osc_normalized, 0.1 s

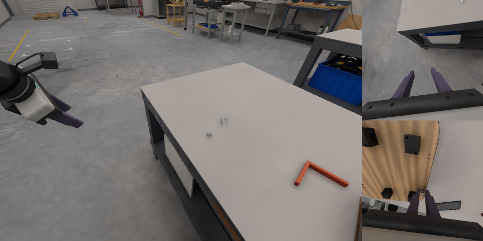R 102 -653 88, -36 34 -87, -68 -73 0, 18. L 513 342 257, 53 5 -85, -59 -70 -41, 57. Base. Camera 154 3 559, 76 2 -66, 3 -100 0

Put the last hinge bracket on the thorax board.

[0.016, -0.019, 0.044, 0.000, 0.000, 0.000, 0.72, 0.000, 0.000, 0.000, 0.000, 0.000, 0.000, 0.12, 0.000, 0.000, 0.000]
